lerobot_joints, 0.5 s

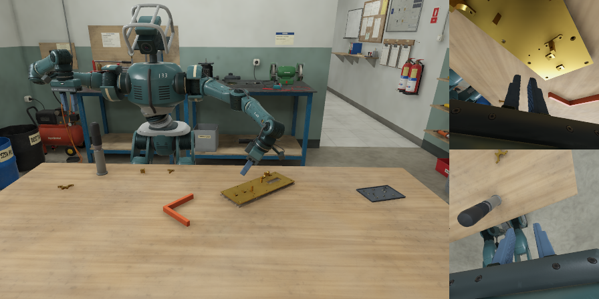R joints 120 71 -93 121 -68 106 -117, 342 -297 1045, 0 0 -100, -17 -99 0, 32. L joints 82 43 -95 25 -59 98 53, 533 442 845, -13 -48 -87, 95 -30 2, 14. Torso joints 331. Base. Camera 1586 373 1347, -93 -1 -37, -1 100 0
{"right_j1.pos": 119.5, "right_j2.pos": 71.1, "right_j3.pos": -93.0, "right_j4.pos": 121.4, "right_j5.pos": -68.3, "right_j6.pos": 106.0, "right_j7.pos": -117.0, "right_grip.pos": 29, "left_j1.pos": 82.2, "left_j2.pos": 43.5, "left_j3.pos": -94.5, "left_j4.pos": 25.2, "left_j5.pos": -59.0, "left_j6.pos": 97.8, "left_j7.pos": 53.4, "left_grip.pos": 12, "t1.pos": 330.6, "forward.pos": 0.0, "left.pos": 0.0, "turn_left.pos": 0.0}

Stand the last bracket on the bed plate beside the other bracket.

{"right_j1.pos": 119.7, "right_j2.pos": 71.0, "right_j3.pos": -92.9, "right_j4.pos": 121.3, "right_j5.pos": -68.2, "right_j6.pos": 106.1, "right_j7.pos": -117.0, "right_grip.pos": 29, "left_j1.pos": 89.5, "left_j2.pos": 46.4, "left_j3.pos": -103.0, "left_j4.pos": 51.1, "left_j5.pos": -68.8, "left_j6.pos": 93.7, "left_j7.pos": 40.7, "left_grip.pos": 12, "t1.pos": 329.2, "forward.pos": 0.0, "left.pos": -0.2, "turn_left.pos": 0.0}
